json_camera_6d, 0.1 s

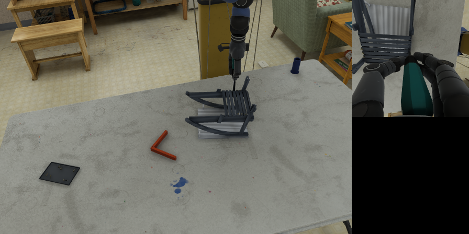R 275 -205 1415, 6 70 71, 2 -71 70, 17, tips 0 -23 176, 15 17 177, -15 18 177. Base. Camera 1038, -7 -75 -66
{"arm": {"position": [0.275, -0.205, 1.415], "rotation": [-0.998, 0.025, 0.061, 0.025, -0.710, 0.703], "gripper": 0.017, "thumb": [0.000, -0.023, 0.176], "index": [0.015, 0.017, 0.177], "middle": [-0.015, 0.018, 0.177]}, "base": [0.000, 0.000, 0.000]}

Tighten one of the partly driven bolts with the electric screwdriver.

{"arm": {"position": [0.274, -0.192, 1.404], "rotation": [-0.998, 0.022, 0.054, 0.014, -0.816, 0.577], "gripper": 0.002, "thumb": [0.000, -0.003, 0.168], "index": [0.015, 0.001, 0.171], "middle": [-0.015, 0.001, 0.171]}, "base": [0.000, 0.000, 0.000]}
